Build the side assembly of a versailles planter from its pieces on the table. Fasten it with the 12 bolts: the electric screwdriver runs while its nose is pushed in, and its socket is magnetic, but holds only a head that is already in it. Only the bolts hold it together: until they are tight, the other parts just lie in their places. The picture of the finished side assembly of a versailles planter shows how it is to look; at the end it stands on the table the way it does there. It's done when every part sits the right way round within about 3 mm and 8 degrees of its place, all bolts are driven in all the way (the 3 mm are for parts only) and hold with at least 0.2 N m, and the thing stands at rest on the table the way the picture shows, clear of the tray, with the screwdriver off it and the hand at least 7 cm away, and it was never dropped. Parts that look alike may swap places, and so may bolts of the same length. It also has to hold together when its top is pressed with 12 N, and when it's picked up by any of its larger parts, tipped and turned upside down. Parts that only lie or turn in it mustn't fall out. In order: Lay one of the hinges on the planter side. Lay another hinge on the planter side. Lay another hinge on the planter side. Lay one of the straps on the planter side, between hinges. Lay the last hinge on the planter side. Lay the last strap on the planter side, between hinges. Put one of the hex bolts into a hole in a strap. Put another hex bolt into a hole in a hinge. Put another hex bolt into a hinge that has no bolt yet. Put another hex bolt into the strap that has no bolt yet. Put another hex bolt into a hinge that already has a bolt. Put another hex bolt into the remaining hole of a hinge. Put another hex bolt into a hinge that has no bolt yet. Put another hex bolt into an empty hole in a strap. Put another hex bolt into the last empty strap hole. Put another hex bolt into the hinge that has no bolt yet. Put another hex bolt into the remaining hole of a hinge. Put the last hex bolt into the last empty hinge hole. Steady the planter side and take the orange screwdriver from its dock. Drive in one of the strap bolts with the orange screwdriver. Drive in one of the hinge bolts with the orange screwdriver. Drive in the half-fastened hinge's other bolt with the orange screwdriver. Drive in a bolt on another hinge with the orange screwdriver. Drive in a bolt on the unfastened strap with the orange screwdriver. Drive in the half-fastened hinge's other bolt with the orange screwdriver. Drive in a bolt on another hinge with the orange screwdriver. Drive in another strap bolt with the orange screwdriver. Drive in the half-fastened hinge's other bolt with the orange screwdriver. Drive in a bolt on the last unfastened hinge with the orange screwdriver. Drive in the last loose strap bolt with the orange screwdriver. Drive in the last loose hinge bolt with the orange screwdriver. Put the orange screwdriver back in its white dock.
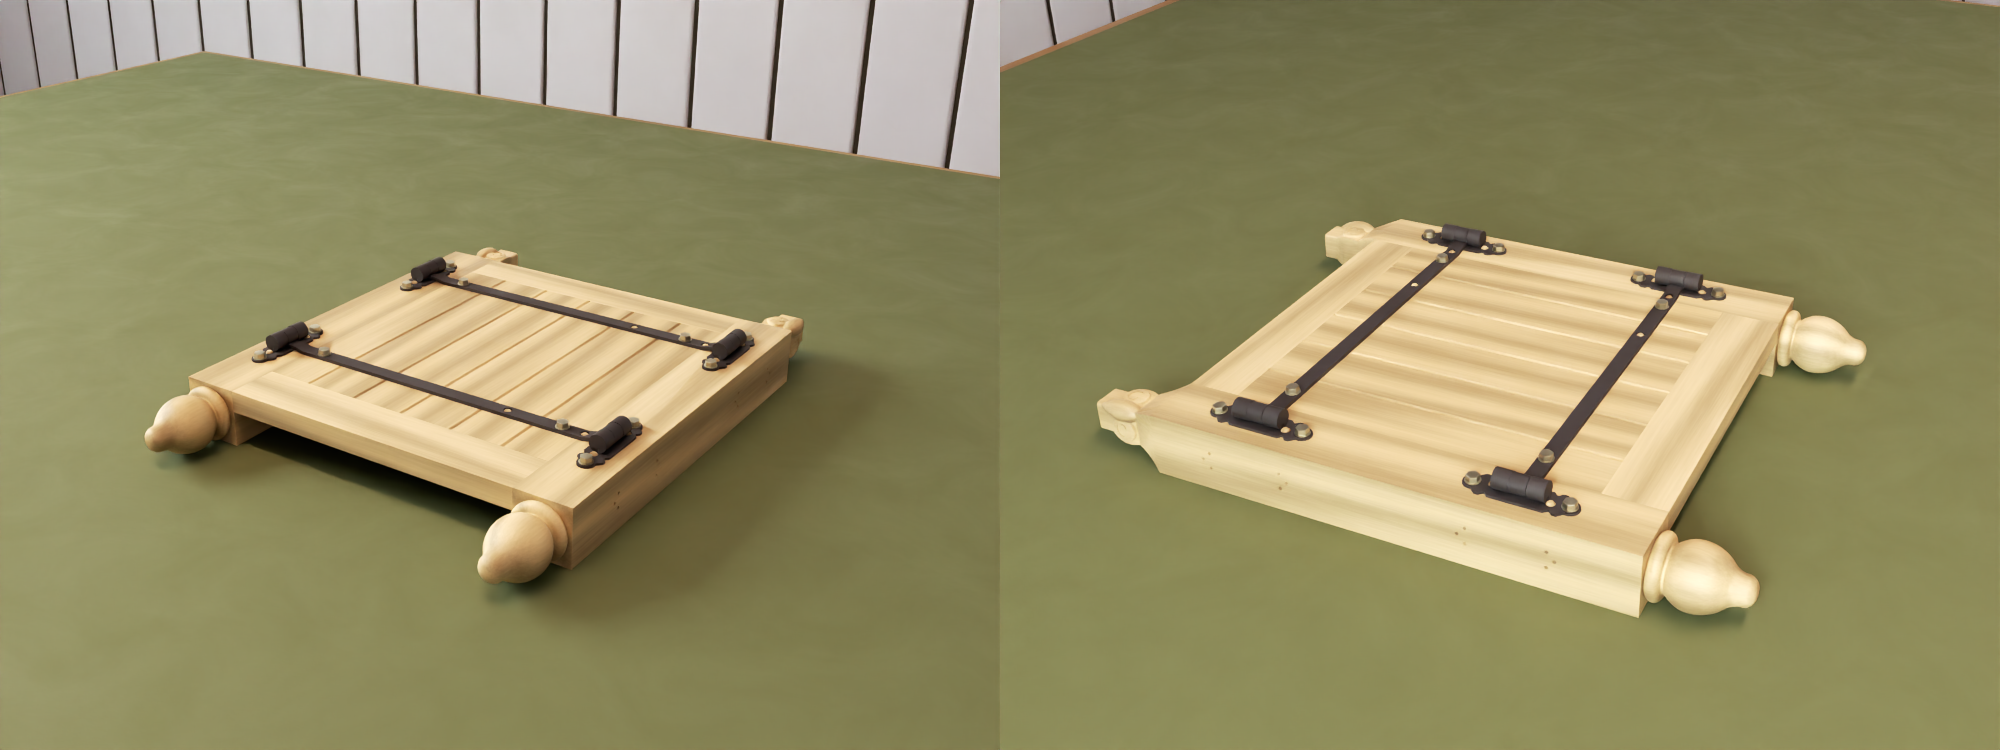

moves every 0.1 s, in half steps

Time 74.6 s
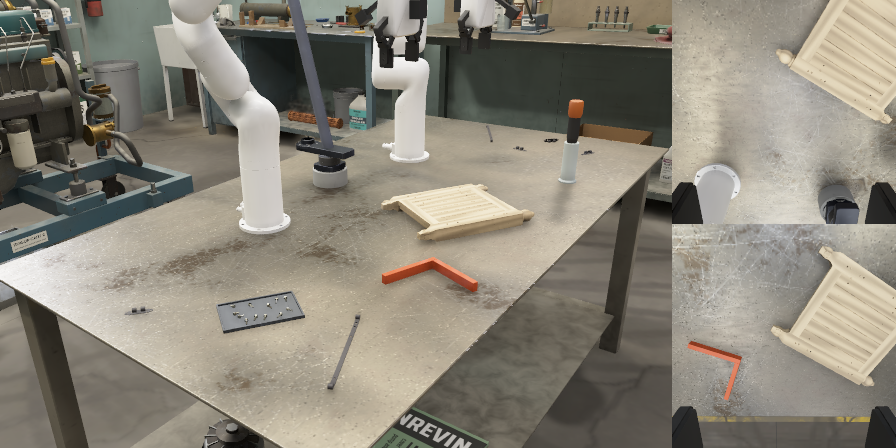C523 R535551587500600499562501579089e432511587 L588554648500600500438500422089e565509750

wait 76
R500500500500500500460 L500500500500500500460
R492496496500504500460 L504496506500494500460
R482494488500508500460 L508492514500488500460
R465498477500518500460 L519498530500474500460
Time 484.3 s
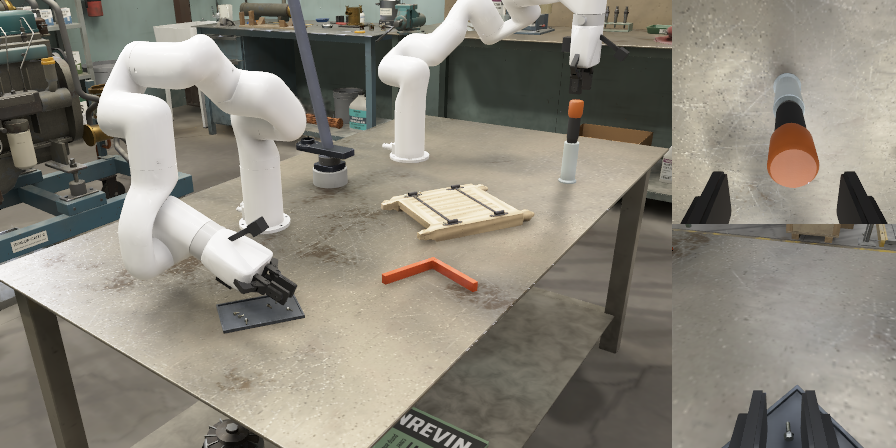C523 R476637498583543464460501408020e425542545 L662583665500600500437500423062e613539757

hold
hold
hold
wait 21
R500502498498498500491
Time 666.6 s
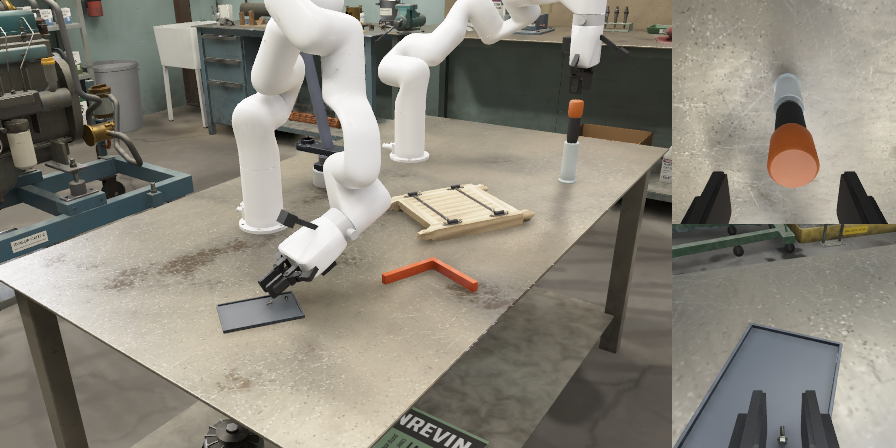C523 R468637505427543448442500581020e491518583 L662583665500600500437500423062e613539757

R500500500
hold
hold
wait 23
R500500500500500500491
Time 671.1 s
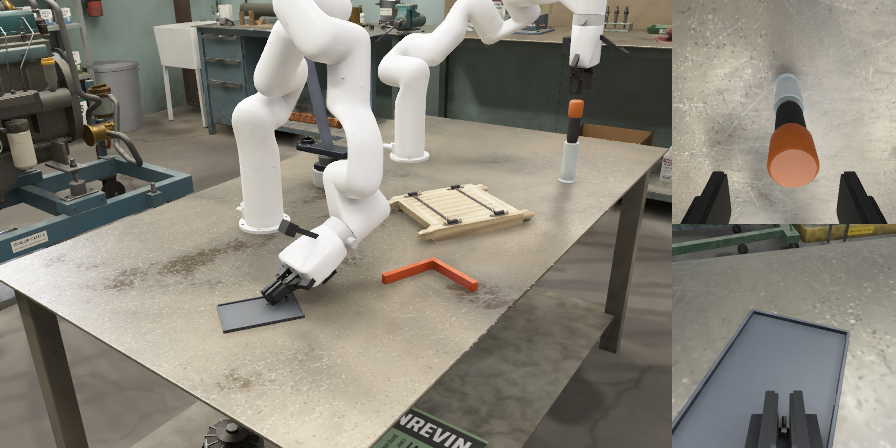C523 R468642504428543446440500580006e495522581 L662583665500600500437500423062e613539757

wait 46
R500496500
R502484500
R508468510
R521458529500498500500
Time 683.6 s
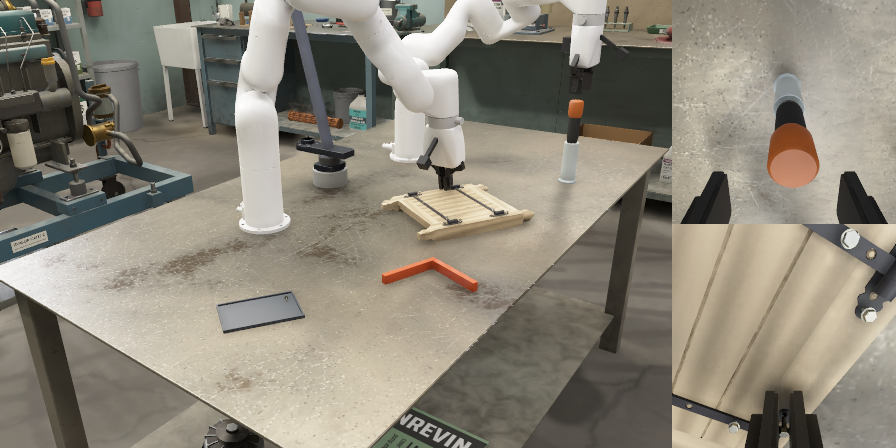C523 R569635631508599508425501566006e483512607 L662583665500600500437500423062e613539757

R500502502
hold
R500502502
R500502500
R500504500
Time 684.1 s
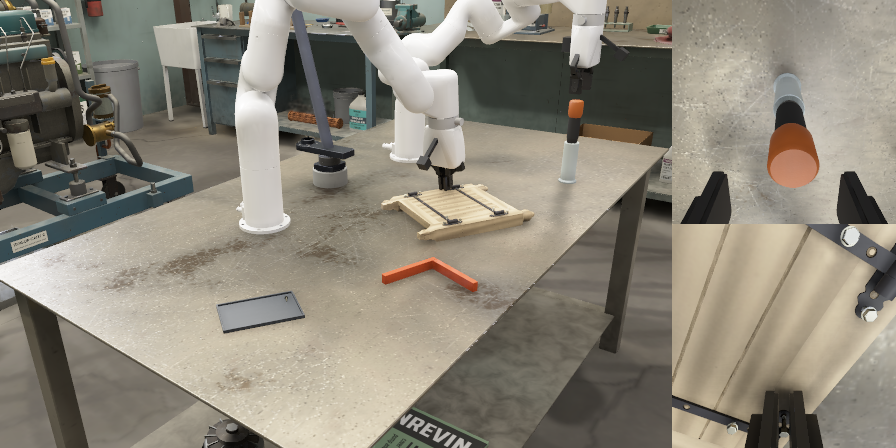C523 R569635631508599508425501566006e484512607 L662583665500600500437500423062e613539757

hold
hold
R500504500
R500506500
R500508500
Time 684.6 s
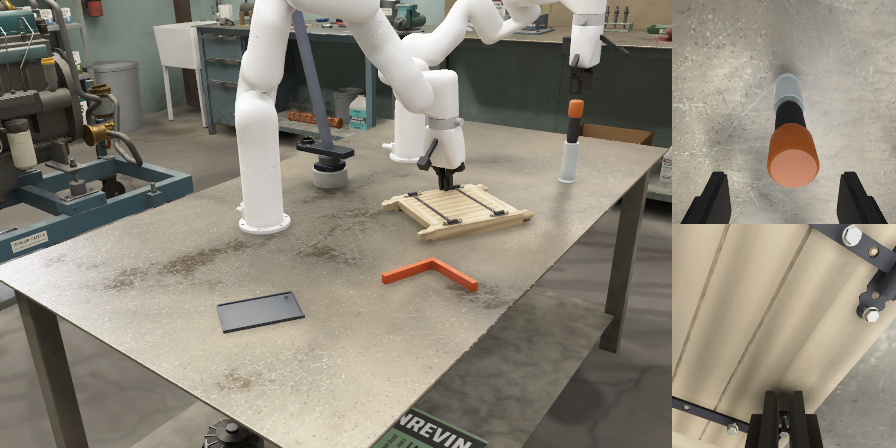C523 R569635631508599508425501566006e484512607 L662583665500600500437500423062e613539757

R500500500
hold
hold
hold
hold
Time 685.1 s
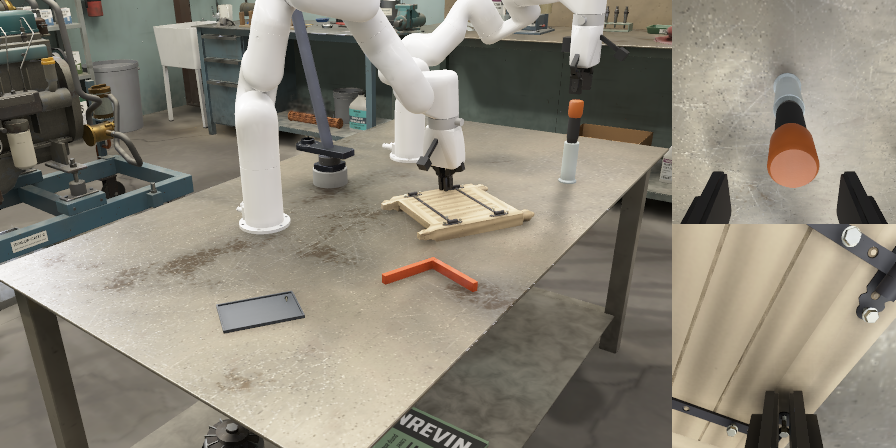C523 R569636631508599508425501566006e484512607 L662583665500600500437500423062e613539757

hold
hold
hold
hold
hold
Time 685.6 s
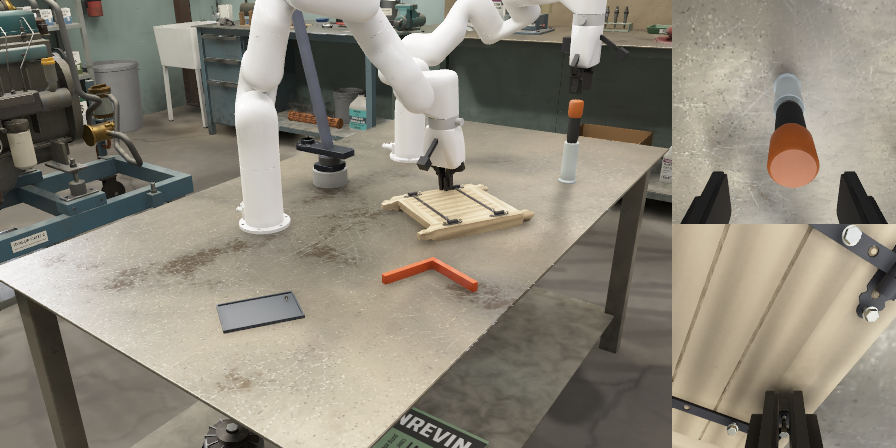C523 R569635631508599508425501566006e484512607 L662583665500600500437500423062e613539757

hold
hold
hold
hold
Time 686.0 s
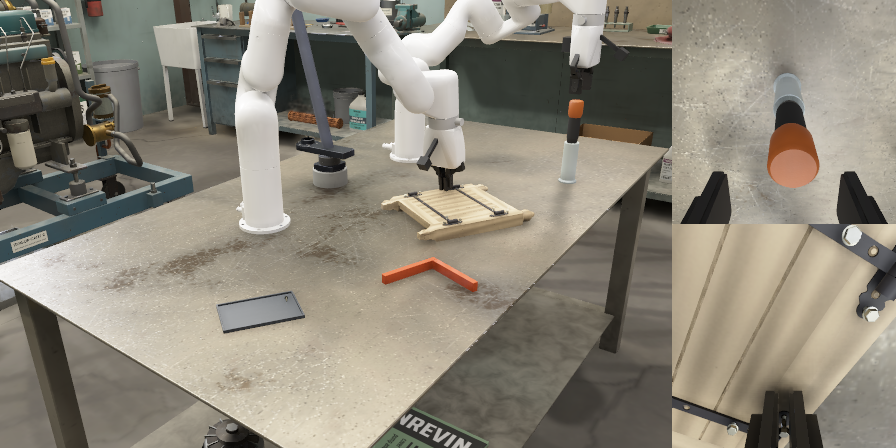C523 R569635631508599508425501566006e484512607 L662583665500600500437500423062e613539757

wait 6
R498498500
hold
R498500500
hold
R500502500
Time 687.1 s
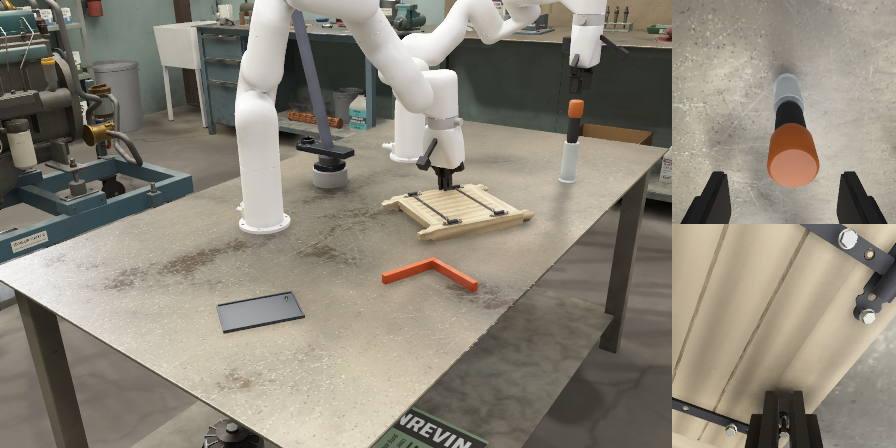C523 R569635631508599508425501566006e483512607 L662583665500600500437500423062e613539757

R500502500
R500502500
hold
R500504500
hold
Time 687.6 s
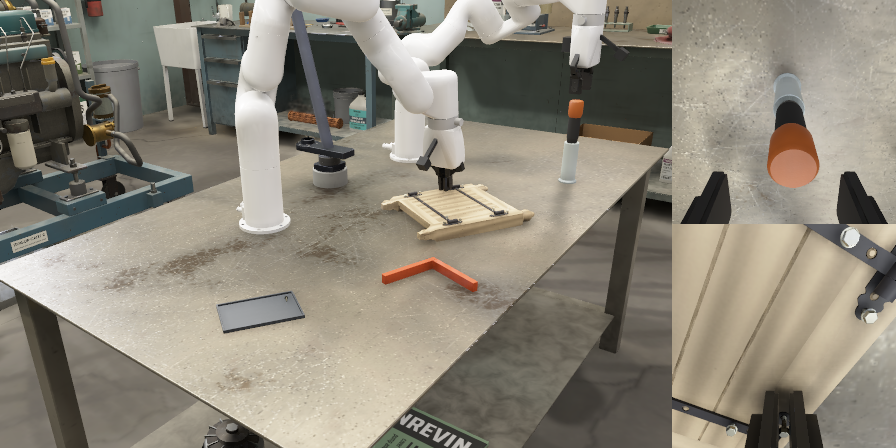C523 R569636631508599508425501566006e483512607 L662583665500600500437500423062e613539757

R500506500
R500504502
R500504502
hold
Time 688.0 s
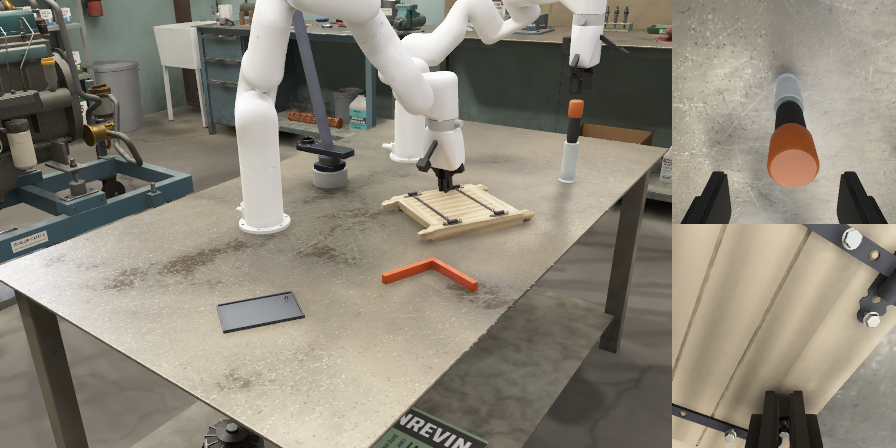C523 R569636631508599507425501566006e484512607 L662583665500600500437500423062e613539757

R500504502
hold
R500500500
hold
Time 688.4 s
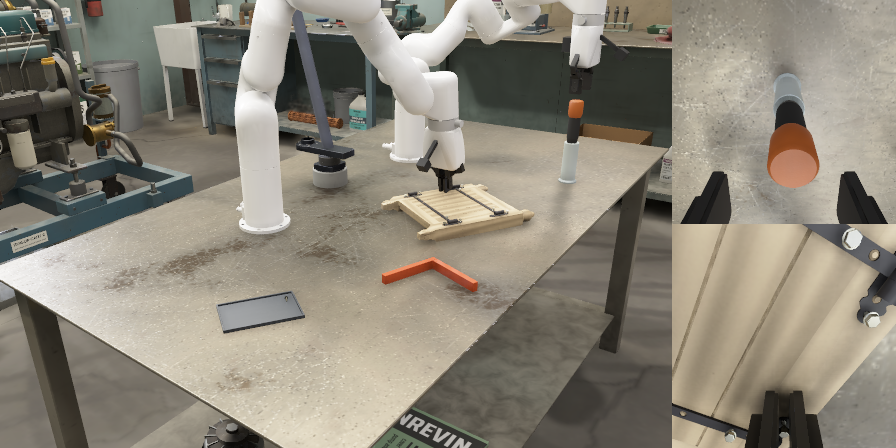C523 R569636631508599507425501566006e484512607 L662583665500600500437500423062e613539757

hold
hold
hold
hold
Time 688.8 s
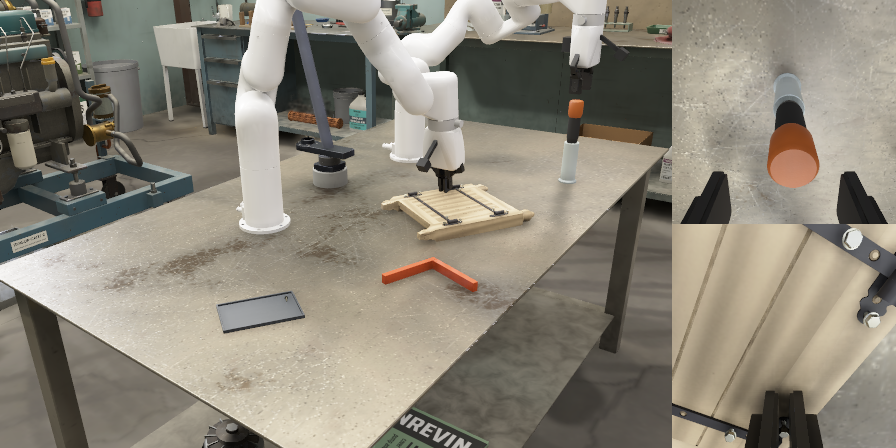C523 R569636631508599508425501566006e484512607 L662583665500600500437500423062e613539757

hold
hold
hold
hold
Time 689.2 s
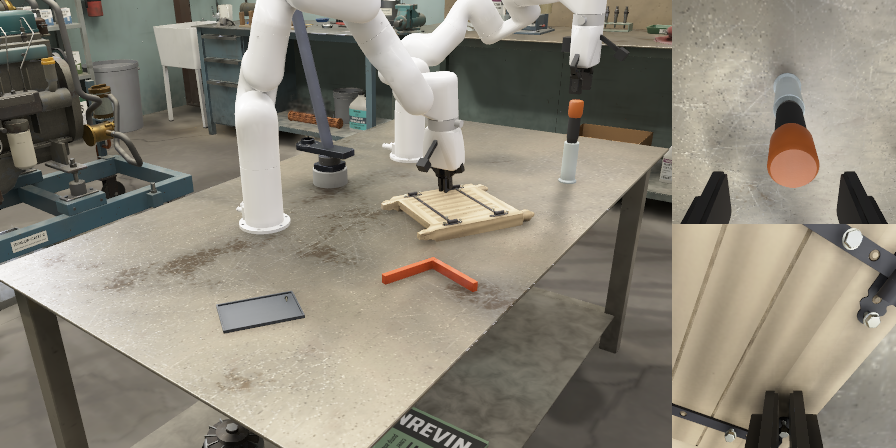C523 R569636631508599508425501566006e484512607 L662583665500600500437500423062e613539757

hold
hold
hold
hold
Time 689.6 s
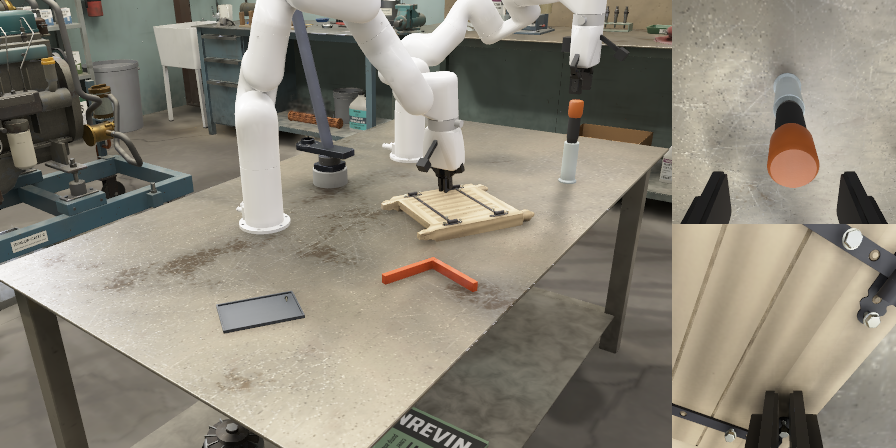C523 R569636631508599508425501566006e484512607 L662583665500600500437500423062e613539757

hold
hold
hold
hold
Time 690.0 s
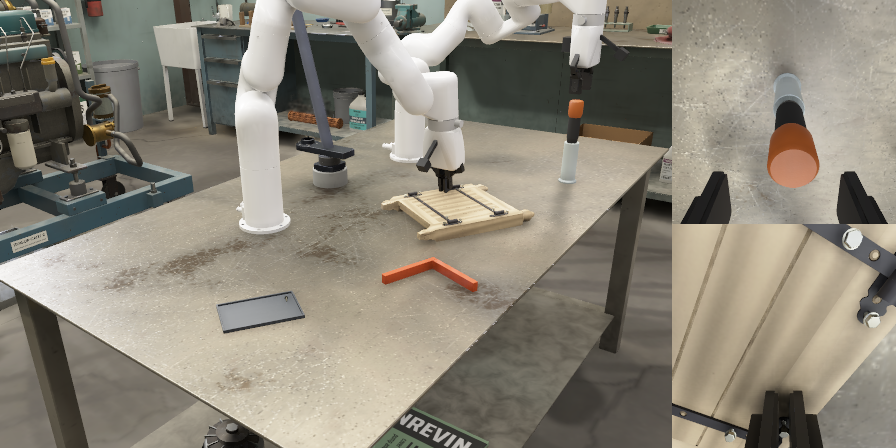C523 R569636631508599508425501566006e484512607 L662583665500600500437500423062e613539757

hold
hold
hold
hold
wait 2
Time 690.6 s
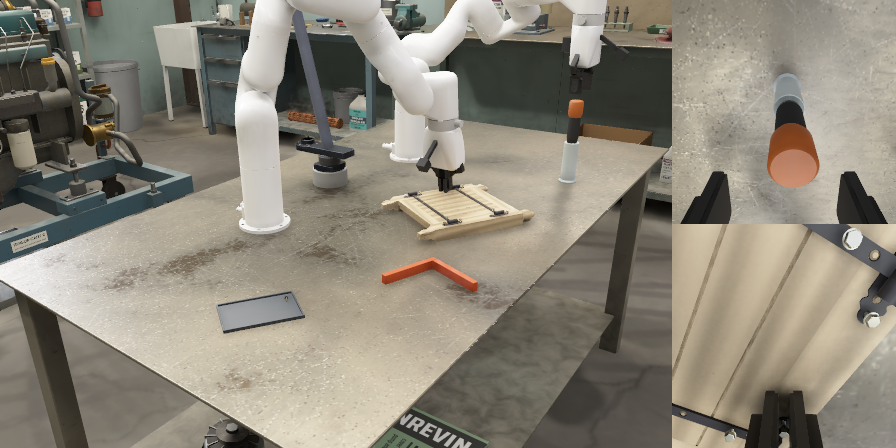C523 R569636631508599508425501566006e484512607 L662583665500600500437500423062e613539757

hold
hold
hold
hold
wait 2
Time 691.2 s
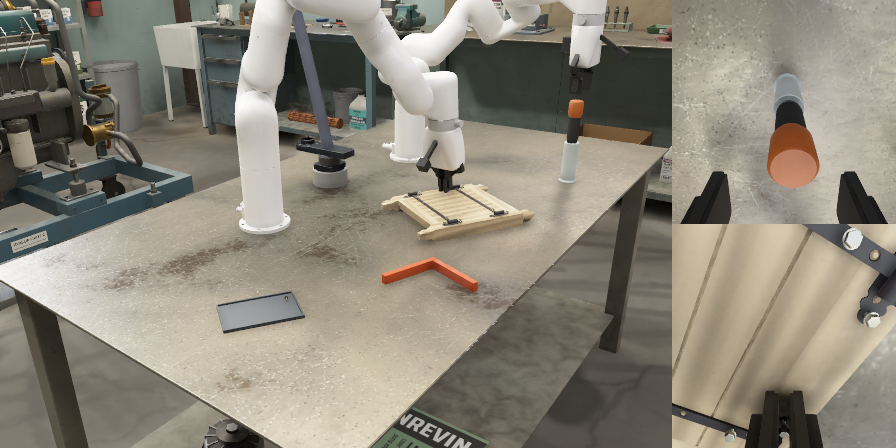C523 R569636631508599508425501566006e484512607 L662583665500600500437500423062e613539757

hold
hold
hold
hold
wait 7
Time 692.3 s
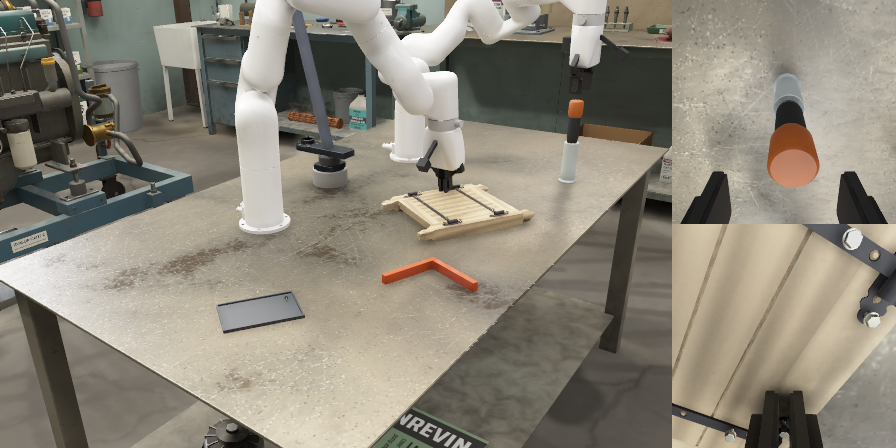C523 R569636631508599508425501566006e484512607 L662583665500600500437500423062e613539757

hold
hold
hold
hold
hold
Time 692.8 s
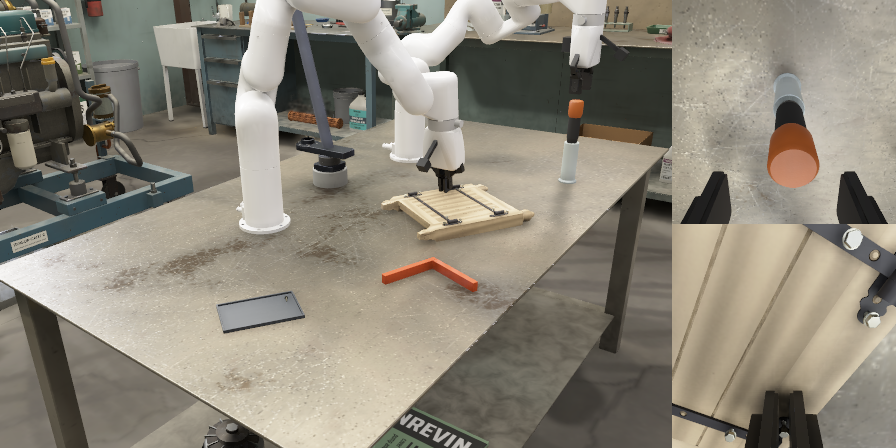C523 R569636631508599508425501566006e484512607 L662583665500600500437500423062e613539757

hold
hold
hold
hold
hold
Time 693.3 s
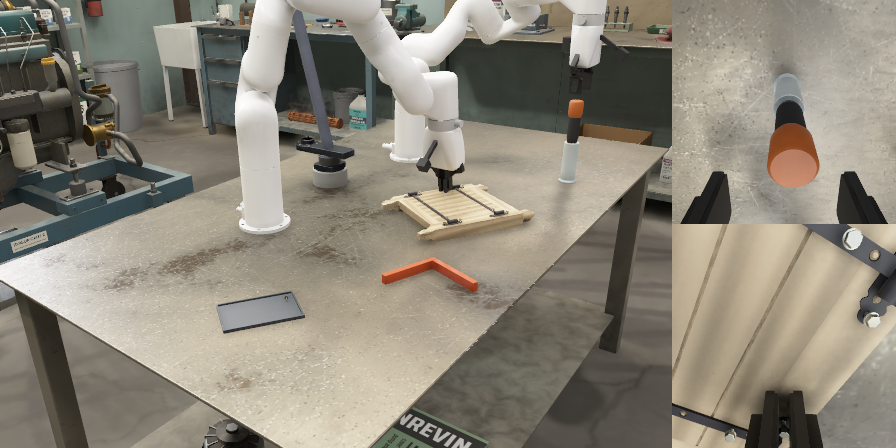C523 R569636631508599508425501566006e484512607 L662583665500600500437500423062e613539757

hold
hold
hold
hold
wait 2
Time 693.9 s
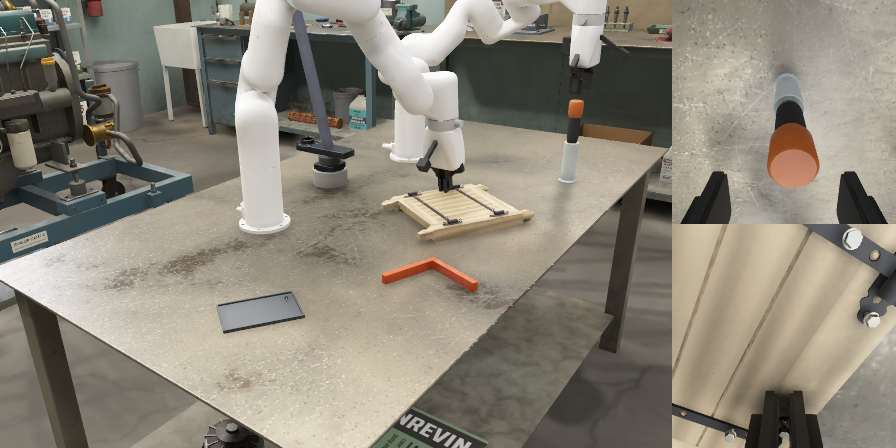C523 R569636631508599508425501566006e484512607 L662583665500600500437500423062e613539757

hold
hold
hold
hold
R500500502500500500514
